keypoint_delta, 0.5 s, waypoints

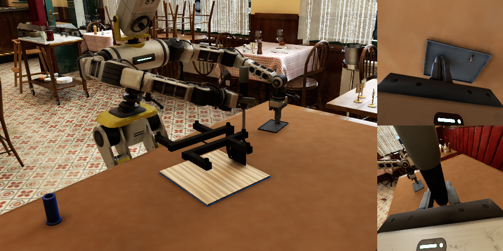R 198 409 1275, 84 26 48, 50 0 -87, 29. L 416 675 1721, 0 100 0, -60 0 -80, 2. Base. Camera 690, -2 37 93, 100 4 0

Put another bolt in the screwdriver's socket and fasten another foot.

R500504500515500475485500525 L500500500503499505497499497 B500500500
